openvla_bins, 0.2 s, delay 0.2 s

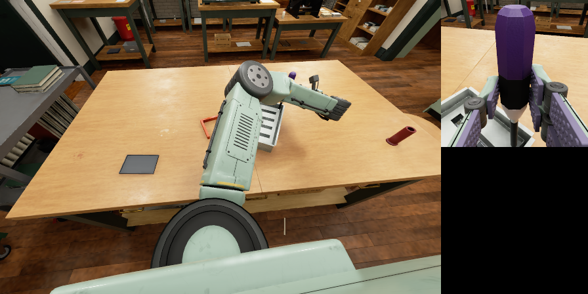R 326 -278 701, -30 -58 76, 95 -25 18, 30. Base. Head -8 54. Camera 1339, 0 -59 -81

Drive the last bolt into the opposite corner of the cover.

128 129 129 128 128 128 0 128 128 128 128 128
